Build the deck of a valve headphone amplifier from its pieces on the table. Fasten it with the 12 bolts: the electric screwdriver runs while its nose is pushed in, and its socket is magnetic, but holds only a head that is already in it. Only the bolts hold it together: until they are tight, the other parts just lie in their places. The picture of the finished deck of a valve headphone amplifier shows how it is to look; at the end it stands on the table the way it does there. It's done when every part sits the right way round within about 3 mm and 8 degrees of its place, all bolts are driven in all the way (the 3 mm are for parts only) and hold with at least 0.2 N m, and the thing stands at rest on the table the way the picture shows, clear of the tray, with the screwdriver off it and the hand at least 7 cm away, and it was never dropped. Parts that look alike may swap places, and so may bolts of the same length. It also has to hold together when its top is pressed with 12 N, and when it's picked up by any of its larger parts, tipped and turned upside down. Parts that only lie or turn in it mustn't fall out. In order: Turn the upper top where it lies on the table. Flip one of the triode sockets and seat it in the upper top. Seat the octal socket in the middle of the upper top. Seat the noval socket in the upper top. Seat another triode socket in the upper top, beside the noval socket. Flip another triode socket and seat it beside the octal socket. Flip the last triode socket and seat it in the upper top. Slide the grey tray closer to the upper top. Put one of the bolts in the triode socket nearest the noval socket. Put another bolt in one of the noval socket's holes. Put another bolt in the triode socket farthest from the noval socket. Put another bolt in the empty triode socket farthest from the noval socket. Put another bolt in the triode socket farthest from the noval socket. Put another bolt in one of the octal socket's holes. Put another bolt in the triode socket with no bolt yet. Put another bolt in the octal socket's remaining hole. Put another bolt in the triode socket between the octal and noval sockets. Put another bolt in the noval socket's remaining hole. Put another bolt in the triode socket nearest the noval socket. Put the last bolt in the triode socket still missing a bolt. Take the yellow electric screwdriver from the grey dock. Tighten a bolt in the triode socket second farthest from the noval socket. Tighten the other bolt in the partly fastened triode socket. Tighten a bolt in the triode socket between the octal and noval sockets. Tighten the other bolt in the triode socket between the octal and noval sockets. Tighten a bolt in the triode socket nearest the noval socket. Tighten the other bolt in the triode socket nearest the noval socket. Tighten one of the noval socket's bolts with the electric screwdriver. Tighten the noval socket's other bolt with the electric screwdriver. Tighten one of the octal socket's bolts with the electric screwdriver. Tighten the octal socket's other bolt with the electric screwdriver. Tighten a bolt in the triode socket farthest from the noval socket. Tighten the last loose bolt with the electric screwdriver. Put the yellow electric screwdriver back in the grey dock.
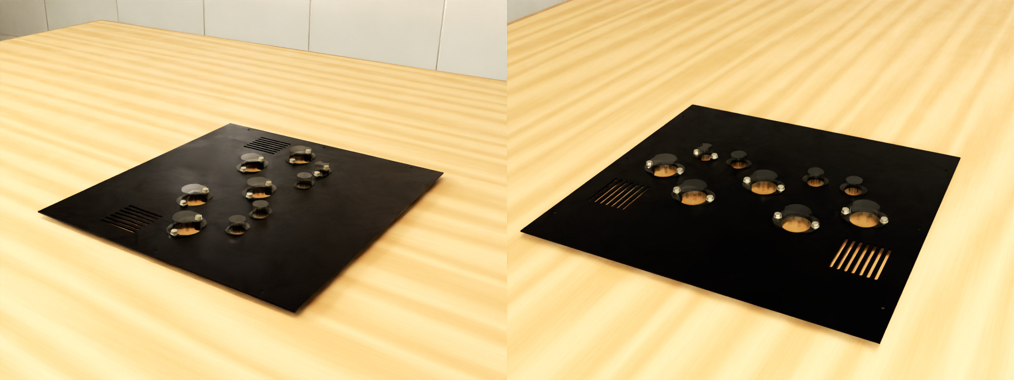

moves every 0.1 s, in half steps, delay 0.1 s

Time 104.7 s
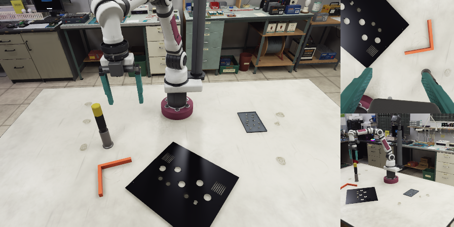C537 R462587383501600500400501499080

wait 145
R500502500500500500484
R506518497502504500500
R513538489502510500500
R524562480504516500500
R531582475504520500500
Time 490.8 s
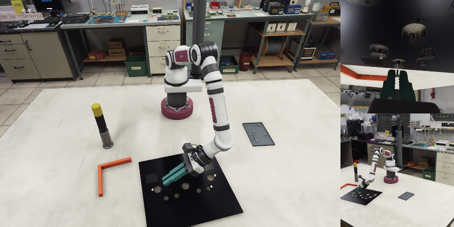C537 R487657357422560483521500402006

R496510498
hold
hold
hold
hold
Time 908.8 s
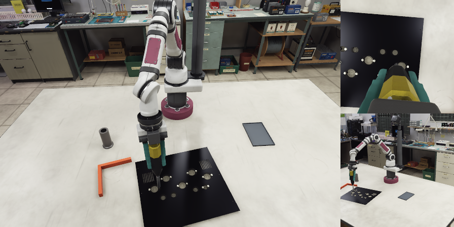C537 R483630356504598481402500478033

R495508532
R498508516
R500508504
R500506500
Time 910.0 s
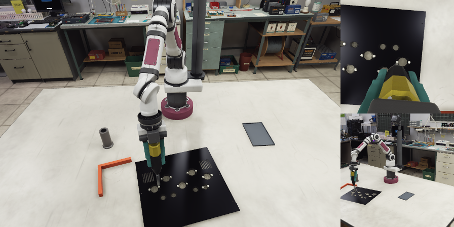C537 R482632359504598482402500478033

R504482476
hold
hold
R500498500
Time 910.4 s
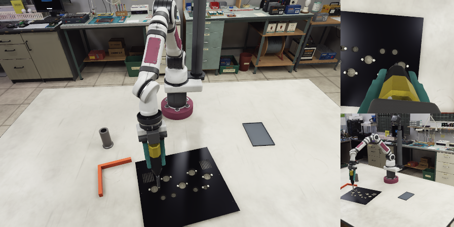C537 R483629356504598482402500478033

hold
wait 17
R500502504
R501510508
R501512510
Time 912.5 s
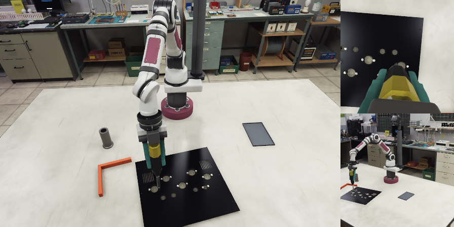C537 R483630356504598481402500478033

R501506506
R500502502
R498500500
R498500500
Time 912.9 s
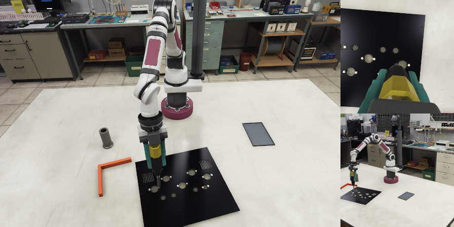C537 R483632357504598481402500478033

R498500500
R500502500
hold
hold
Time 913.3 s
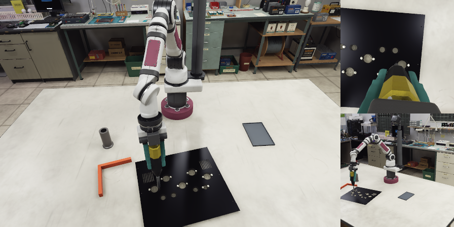C537 R483632357504598481402500478033

R502500500
hold
R500502502
R500502502
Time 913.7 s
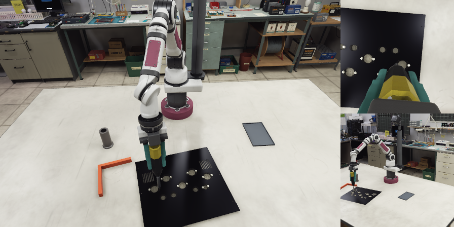C537 R483633357504598482402500478033

R500504500
R500506500
R500508500
R500508500
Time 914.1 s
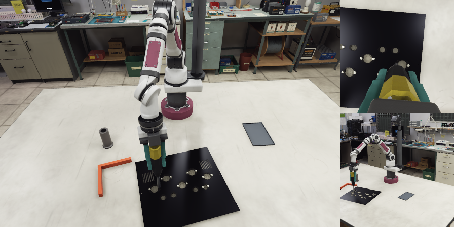C537 R483633357504598481402500478033

R500508500
hold
hold
hold
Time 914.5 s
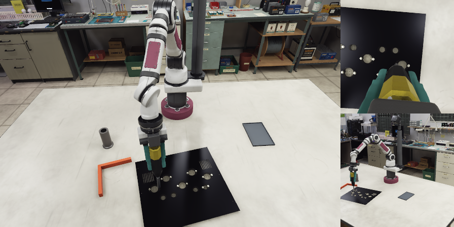C537 R483634357504598481402500478033

hold
hold
hold
hold
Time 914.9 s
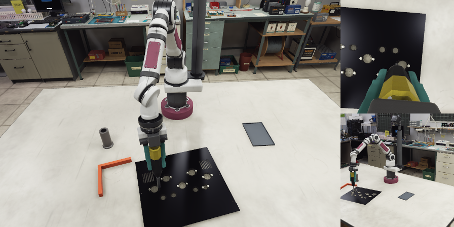C537 R483634357504598481402500478033

hold
R500506500
hold
R500506500
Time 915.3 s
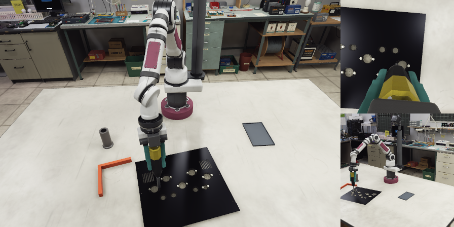C537 R483634357504598481402500478033

hold
R500506500
hold
R500508500
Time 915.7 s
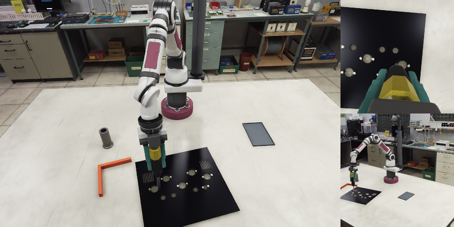C537 R483634357504598482402500478033

hold
hold
hold
hold
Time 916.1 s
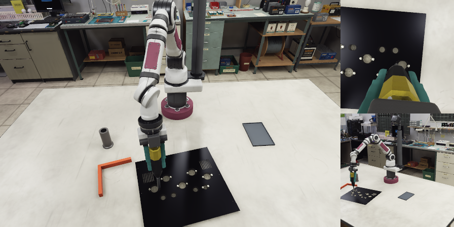C537 R483634357504598482402500478033

hold
hold
R500506500
hold
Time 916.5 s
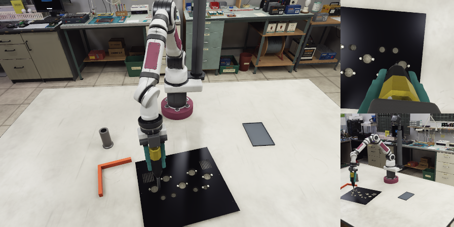C537 R483634357504598482402500478033

hold
R500506500
hold
hold
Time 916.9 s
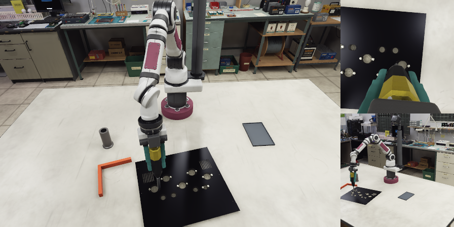C537 R483634357504598482402500478033

hold
hold
hold
hold
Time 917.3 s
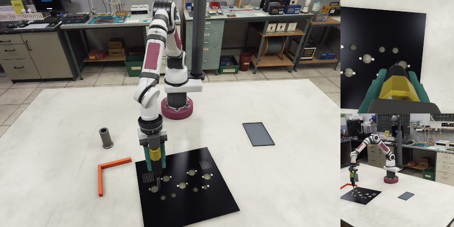C537 R483635357504598482402500478033

hold
hold
hold
hold
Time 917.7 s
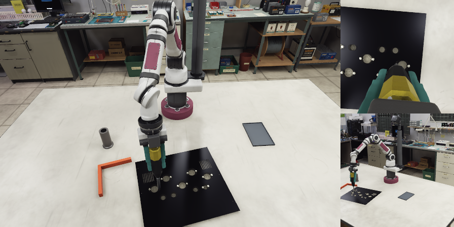C537 R483635357504598482402500478033

hold
hold
R500506500500500500500
R500504500
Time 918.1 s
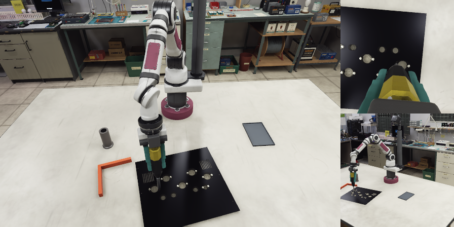C537 R483635357504598482402500478033

R500498500
R500494502
R504498502500500504500
R508500503499500508500
R512500503499500512500
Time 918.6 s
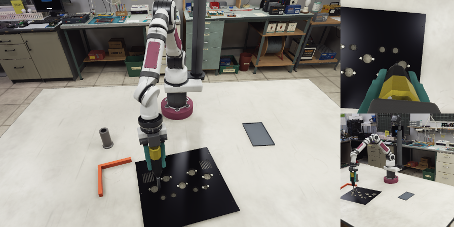C537 R483634357504598481402499478033

R514500503497500514500
R516500504497500514500
R516500504497500514500
R516502506497500514500
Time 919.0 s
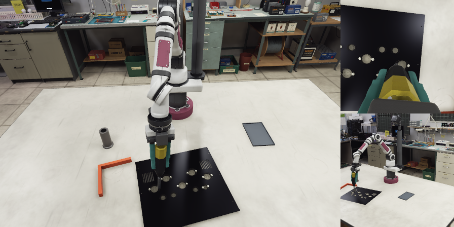C537 R486634358494598479403489478033

R516500506497500514500
R518500506499500514500
R518500504499498514500
R518502504497498514500
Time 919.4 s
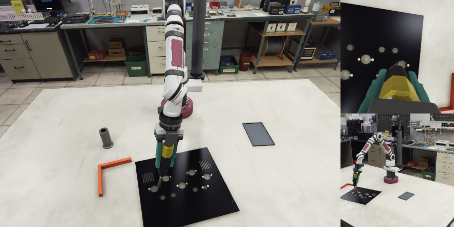C537 R489634359483596477405478479033

R518502504497498512500
R518502506497500512500
R518504506497500512500
R518506506497500512500
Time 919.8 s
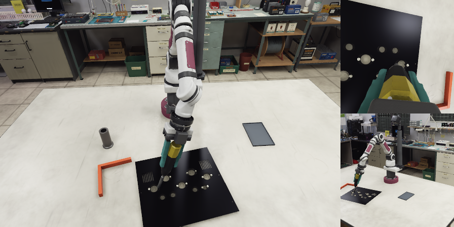C537 R492635360472593474408467479033

R516506504499500510500
R514504503499500506500
R510502503
R506496503
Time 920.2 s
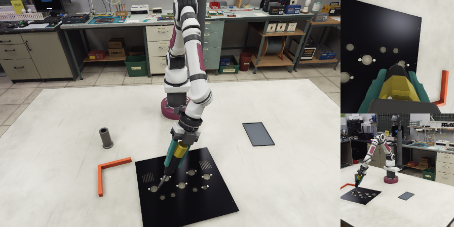C537 R495636360465589472411459480033

R500492500503500494500
R494484497503500490500
R490476497501500488500
R482472496501500488500
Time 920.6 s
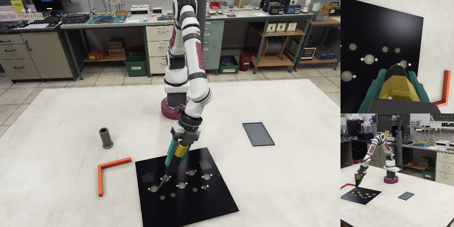C537 R496635360468591474410462479033

R473474491503500486500
R457476486506500478500
R444478481507500473500
R434486478507502469500
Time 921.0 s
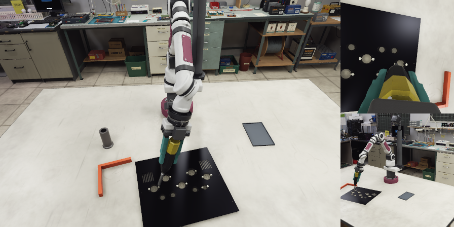C537 R490630359479595476406474478033

R434494478507500469500
R444502479504500474500
R461504484502500482500
R481504492501500490500
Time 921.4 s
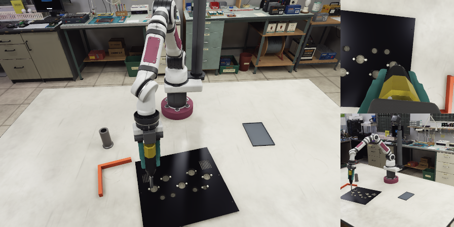C537 R478629354501598481402496478033

hold
hold
hold
hold
